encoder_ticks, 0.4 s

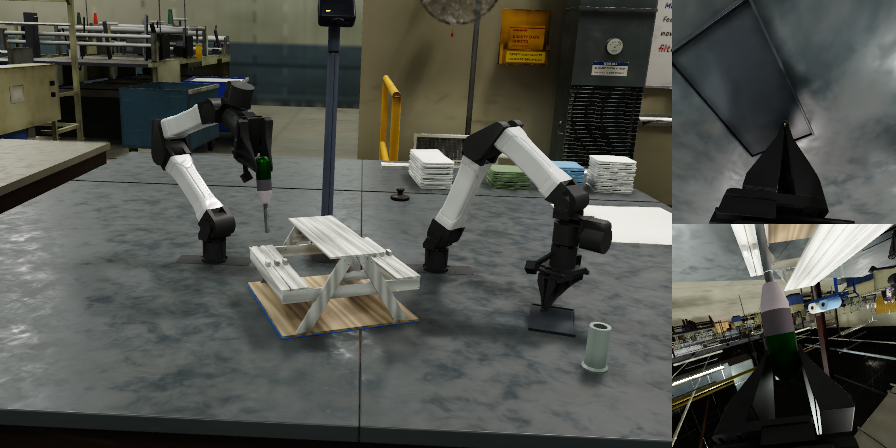R joints 50 -51 121 37 105 6, 246 -140 297, 79 54 -29, -56 83 1, 35. L joints -47 22 103 55 90 79, 327 522 15, 0 0 -100, -81 -59 0, 2. Camera 1751 82 589, -96 -3 -27, -4 100 3
2620,1470,3428,2468,3248,2112,35,1515,2294,3224,2674,3072,2948,2

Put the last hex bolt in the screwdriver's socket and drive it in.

2622,1482,3419,2468,3250,2112,25,1515,2294,3224,2679,3069,2948,0
